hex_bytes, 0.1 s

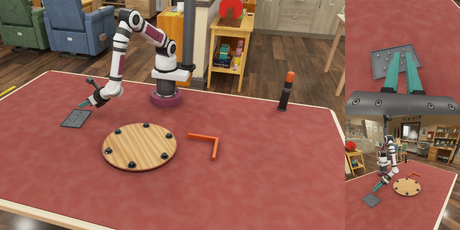R -407 642 1080, -73 55 41, 49 -2 87, 12. Camera 724, 1 54 84, 100 -1 0

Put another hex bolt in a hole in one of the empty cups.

7C28638E87F38B6820D96
